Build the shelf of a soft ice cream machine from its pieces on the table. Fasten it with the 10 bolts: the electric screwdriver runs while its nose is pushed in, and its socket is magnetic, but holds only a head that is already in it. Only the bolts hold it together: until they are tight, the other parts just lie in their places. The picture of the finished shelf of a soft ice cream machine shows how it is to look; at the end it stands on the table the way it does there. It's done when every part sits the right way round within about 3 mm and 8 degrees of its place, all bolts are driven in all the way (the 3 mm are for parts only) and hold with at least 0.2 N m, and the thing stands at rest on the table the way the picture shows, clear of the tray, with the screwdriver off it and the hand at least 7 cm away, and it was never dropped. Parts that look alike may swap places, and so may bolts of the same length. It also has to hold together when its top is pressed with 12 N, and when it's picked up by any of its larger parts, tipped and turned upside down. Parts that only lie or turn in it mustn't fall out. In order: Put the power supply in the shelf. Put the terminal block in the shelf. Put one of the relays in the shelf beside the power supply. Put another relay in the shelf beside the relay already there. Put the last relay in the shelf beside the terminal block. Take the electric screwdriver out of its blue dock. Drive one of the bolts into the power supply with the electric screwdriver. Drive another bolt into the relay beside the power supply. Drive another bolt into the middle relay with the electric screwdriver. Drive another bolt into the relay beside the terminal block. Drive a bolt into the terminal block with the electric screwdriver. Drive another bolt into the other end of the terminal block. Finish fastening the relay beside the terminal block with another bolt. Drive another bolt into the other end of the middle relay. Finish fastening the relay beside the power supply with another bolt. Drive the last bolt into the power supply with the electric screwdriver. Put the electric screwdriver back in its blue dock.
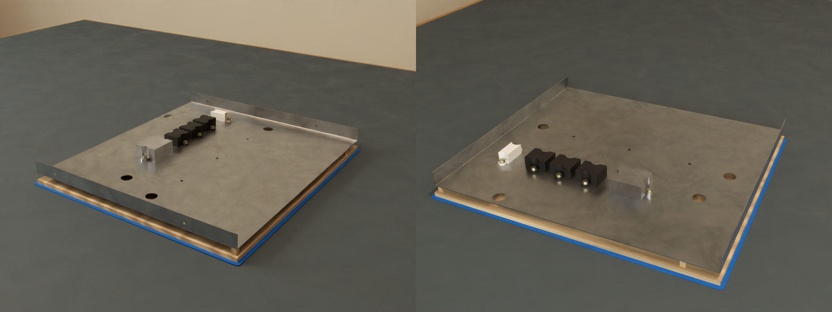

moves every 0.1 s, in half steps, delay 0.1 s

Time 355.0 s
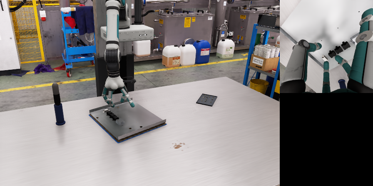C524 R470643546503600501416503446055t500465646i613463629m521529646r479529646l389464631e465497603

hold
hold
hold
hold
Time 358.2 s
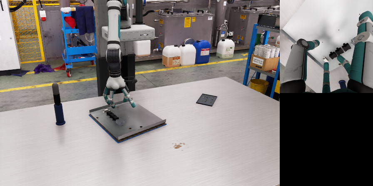C524 R470643546503600501416503446084t500449651i606465635m529540650r471540651l394465635e467497604

Ri483505509r481527495l517506509
Rt500483496m510514496
Rt500494498i496501502
hold
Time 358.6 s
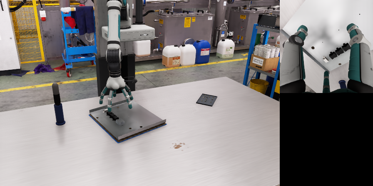C524 R470643546503600501416503446158t500410647i586472646m552572647r448572647l414472646e467497604

hold
R498496502t500504500i498501500m499499500r501499500l502501500
R498484500t500508500i495502500m497496500r503496500l505502500
R496468499t500511500i492503500m495493500r505493500l508502500
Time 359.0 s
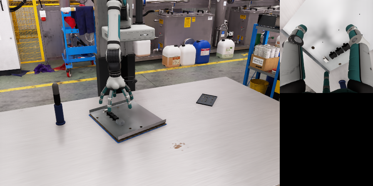C524 R470643546503600501416503446158t500413647i584473647m552572647r448572647l416473647e467497604

R487446496500502500500t500510500i491503500m494492500r506492500l509503500
R474430492500506500500t500508500i490503500m494492500r506492500l510503500
R459420487500508500500t500506500i490503500m494492500r506492500l510503500
R449422487500510500500t500504500i490503500m494492500r506491500l510503500
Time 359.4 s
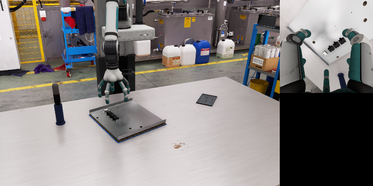C524 R465628544504600500414503449133t500426647i571477647m544561647r456561647l429477647e465488610

R441426486500510502500t500504500i490503500m494492500r506491500l511503500
R434430485500512502500t500506500i490503500m494492500r506491500l511504500
R428432482500512502500t500507500i490503500m494492500r506491500l511504500
R423434479500514502500t500508500i489504500m494492500r507491500l511504500
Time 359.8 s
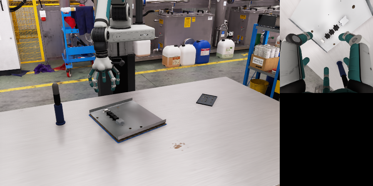C524 R453615541503600500410503456114t500432647i560480647m537552647r463551647l440481647e460483614

R418440474500514502500t500508500i489504500m494491500r507491500l511503500
R416446474500514500500t500508500i489504500m494491500r507491500l511503500
R414452475500516500500t500508500i489503500m494491500r507491500l511503500
R415456477500516502500t500509500i489503500m493491500r507490500l511504500
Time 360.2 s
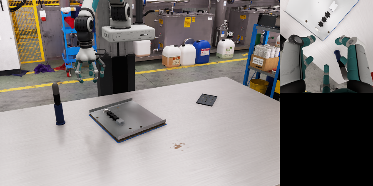C524 R436603535503600500406503465091t500442647i548485647m530542647r471540647l453485647e453482617

R412460475500516502500t500510500i489504500m493490500r507490500l511504500
R412462471500516502500t500510500i494502500m496495500r503495500l505502500
R411470469500516502500t500510500i495502500m496495500r503496500l504502500
R412480471500516502500t500511500m497496500
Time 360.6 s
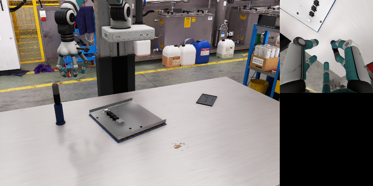C524 R414594528502600500402502478066t500455647i536488647m523532647r478531647l464488647e444487615

R418496474498516502500t500504499i493502498m495493498r505494498l507502498
R431510476498514502500t500514495i479507491m486481491r513482491l521507491
R455518486498508502500t500503500i501500500m500500499r500501500l500499500
R477518494498504502500i506498502m504505502l494498502
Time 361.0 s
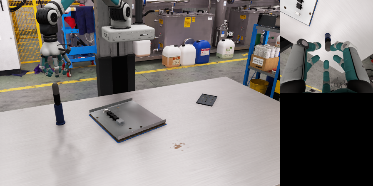C524 R400595523501600500401501487039t500466644i524492643m514520643r486520643l476493643e438495611

R494510501r493509504
hold
hold
hold
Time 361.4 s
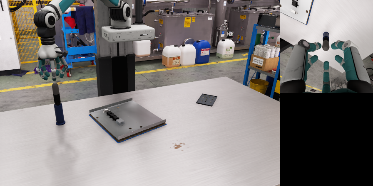C524 R398597523500600500401500488055t500464647i534489646m521529647r479529647l466489646e436498610

R500498502
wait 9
R501500504
R501508504
R501520504
R501534506500502498500
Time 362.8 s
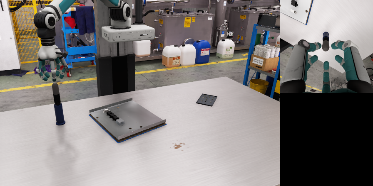C524 R398600523500600500401500488055t500464647i534489646m521529647r479529647l466489646e436499610

R501544508
R499550506500500500500
R501556504
R500560502
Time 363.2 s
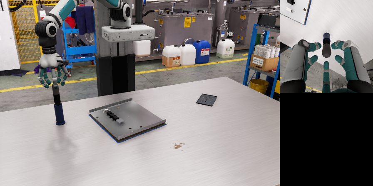C524 R398609524501600500401501489055t500464647i534489646m521529647r479529647l466489646e435502608

R503562504
R503562504
R503556504
R503542504
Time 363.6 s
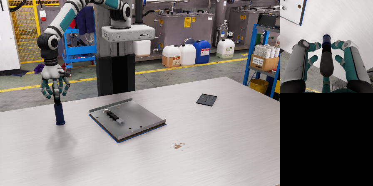C524 R398623524501600500401501489055t500464647i534489646m521529647r479529647l466489646e434510606

R503528506
R503520504
R501518506
R501516504
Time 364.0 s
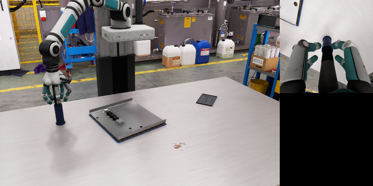C524 R399630524501600500401501489055t500464647i534489646m521529647r479529647l466489646e433514604

R501516504
R503518504
R503518504t500503500i498501500m498498500r502498500l502500500
Rt500506500i495502500m496495500r504495500l505502500
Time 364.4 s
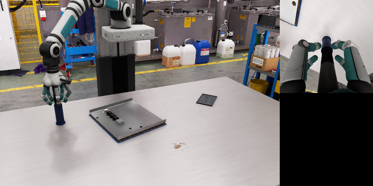C524 R398630524501600499401500489054t500465647i534489646m521529647r479528647l466489646e433515604

R503518506t500509500i492503500m494492500r505493500l508503500
Rt500511500i490503500m494491500r506491500l510503500
Rt500511500i489503500m493490500r507491500l511503500
Rt500511500i488503500r507491500l511504500
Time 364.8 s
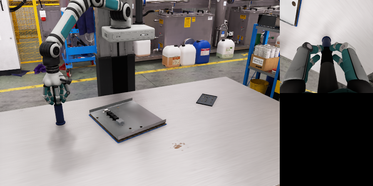C524 R399630524501600499401500489035t500475647i525492647m515521647r485521647l475492647e433515604

Rt500505500i495502500r503495500l505502500
Rt500500499i500500499m499499499l505502500
Rt500511494i485505492m491487492r508488492l512504493
Rt500523487i470509481m482474481r517476481l527508482
Rt500532478i459513467m475465466r524467466l537512467
Rt500534475i456514461m473463460r526464461l540513462
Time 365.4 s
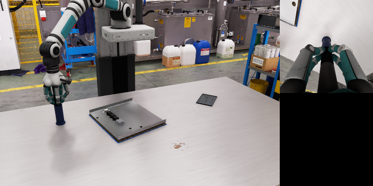C524 R399631524501600499401501489023t500480647i520494647m511517647r489515647l483495646e433515604

Ri457514462m474463461r525465462l539513463
Rl539512464
Rt500533476
hold
Rm475464462
Ri458513463r525466463
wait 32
R503514506
R501510506
R501502506
R501492506
R501482504
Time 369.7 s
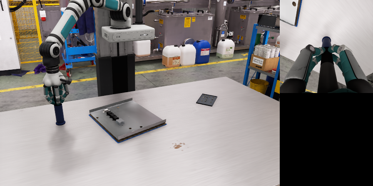C524 R399630524501600499401501489022t500481647i520494647m511517647r489515646l483495646e433515604

R501466504
R499448504
R499436504
R498428502t500532476
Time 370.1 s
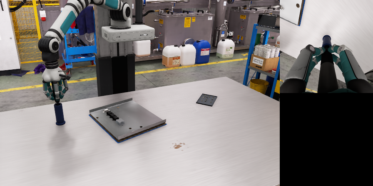C524 R398621524501600500401501489022t500481647i520494647m511517647r489515646l483495646e434509606

R500422502
R500418502
R507420503t500533476m475463462l539513464
R521430506500496500500
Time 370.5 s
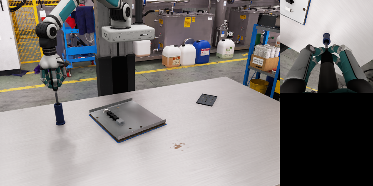C524 R399605524501600499401501489022t500481647i520494647m511517647r489514646l483495646e435500609

R541442515500494500500
R569460524500490500500
R589476531502488500500
R595484534502486500500
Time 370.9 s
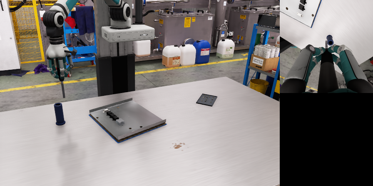C524 R412597528501600500402501482022t500481647i520494647m511517647r489515646l483495646e443489614

R593486532500486500500
R597490534500486500500
R602492537502486500500t500532476
R602494539502486498500
